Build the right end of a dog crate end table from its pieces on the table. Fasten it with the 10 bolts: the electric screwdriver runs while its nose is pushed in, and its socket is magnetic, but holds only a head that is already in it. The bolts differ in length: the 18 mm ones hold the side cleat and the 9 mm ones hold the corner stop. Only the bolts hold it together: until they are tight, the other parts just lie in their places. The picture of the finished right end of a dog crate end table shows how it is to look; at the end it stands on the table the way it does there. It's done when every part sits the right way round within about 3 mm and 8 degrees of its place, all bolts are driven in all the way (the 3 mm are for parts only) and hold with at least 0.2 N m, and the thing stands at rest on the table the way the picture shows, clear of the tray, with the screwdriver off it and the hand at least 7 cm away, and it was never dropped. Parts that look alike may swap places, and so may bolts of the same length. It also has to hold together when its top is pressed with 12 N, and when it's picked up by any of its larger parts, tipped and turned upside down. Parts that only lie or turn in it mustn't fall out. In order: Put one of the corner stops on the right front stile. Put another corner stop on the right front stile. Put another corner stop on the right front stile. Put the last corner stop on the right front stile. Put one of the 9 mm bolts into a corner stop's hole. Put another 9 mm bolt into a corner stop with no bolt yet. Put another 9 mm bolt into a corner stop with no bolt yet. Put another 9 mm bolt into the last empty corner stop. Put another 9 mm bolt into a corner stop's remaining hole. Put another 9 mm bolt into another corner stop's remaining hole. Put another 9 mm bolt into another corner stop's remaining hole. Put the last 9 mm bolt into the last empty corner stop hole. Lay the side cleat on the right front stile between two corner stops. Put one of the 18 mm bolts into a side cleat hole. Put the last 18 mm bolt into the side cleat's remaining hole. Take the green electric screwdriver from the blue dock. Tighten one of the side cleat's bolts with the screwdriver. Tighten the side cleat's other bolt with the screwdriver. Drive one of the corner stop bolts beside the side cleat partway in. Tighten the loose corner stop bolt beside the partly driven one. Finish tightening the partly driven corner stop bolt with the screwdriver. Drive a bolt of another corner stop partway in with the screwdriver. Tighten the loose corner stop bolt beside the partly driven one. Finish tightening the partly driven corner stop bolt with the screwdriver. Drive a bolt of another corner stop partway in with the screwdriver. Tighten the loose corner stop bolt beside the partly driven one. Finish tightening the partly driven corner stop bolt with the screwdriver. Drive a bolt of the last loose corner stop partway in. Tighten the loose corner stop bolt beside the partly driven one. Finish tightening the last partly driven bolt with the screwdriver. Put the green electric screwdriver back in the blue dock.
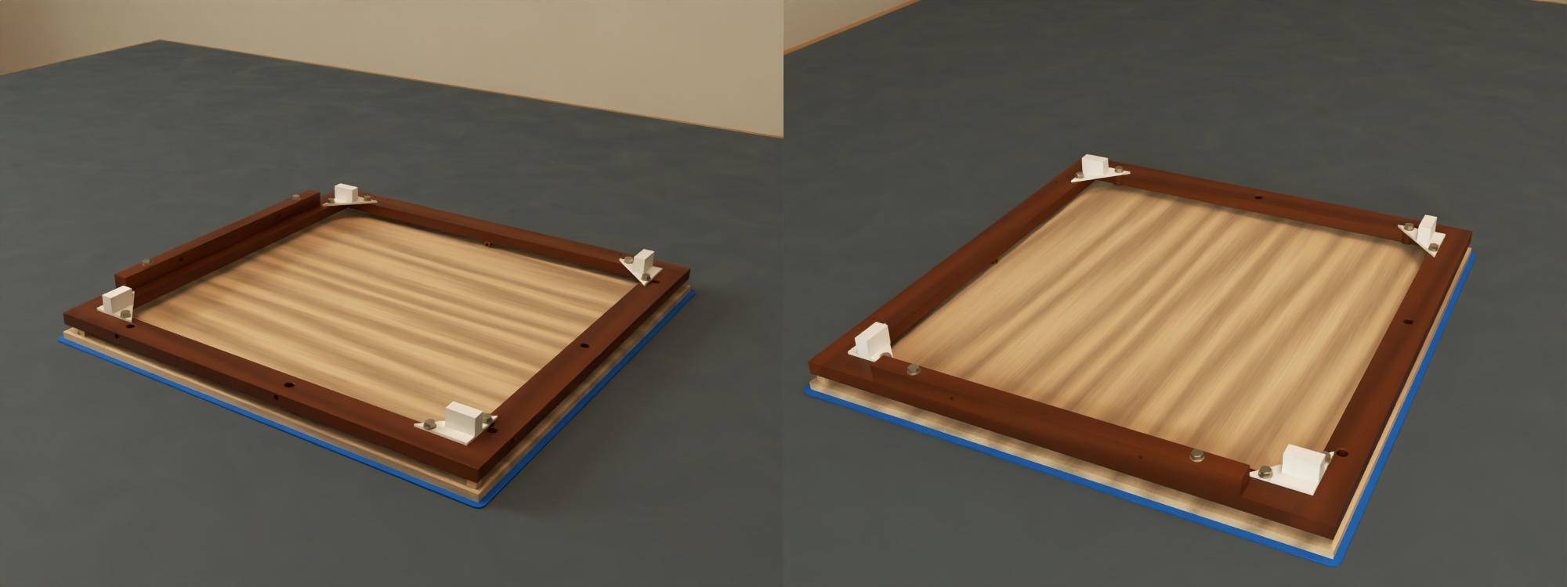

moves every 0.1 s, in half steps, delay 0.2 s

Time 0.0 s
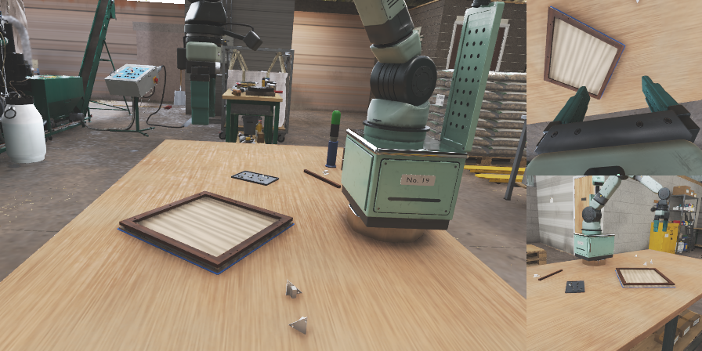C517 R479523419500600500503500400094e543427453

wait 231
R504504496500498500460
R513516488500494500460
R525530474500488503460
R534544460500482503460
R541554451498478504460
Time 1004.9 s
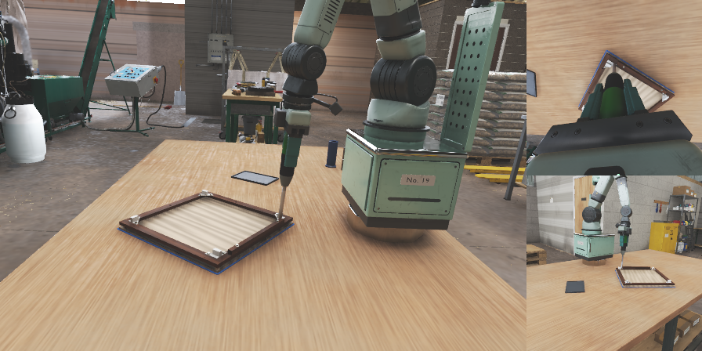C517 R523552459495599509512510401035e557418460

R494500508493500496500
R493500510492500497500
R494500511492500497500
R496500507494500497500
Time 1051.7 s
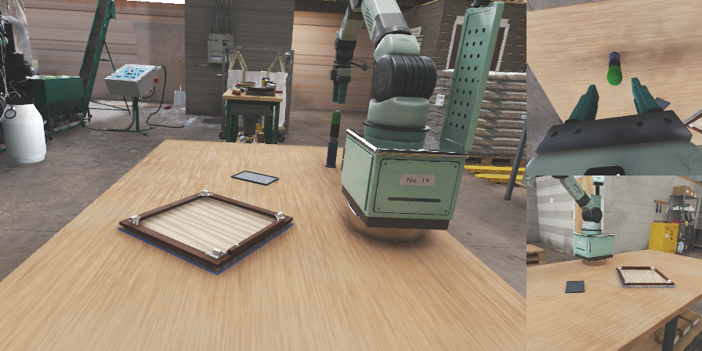C517 R583529622500600500512500401060e582438546

hold
hold
hold
hold
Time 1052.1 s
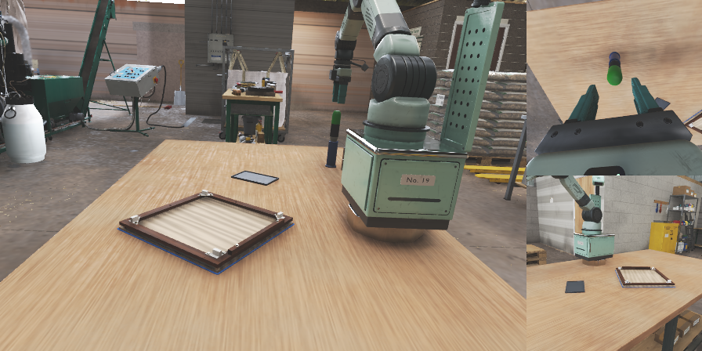C517 R583529622500600500512500401060e582438546

done
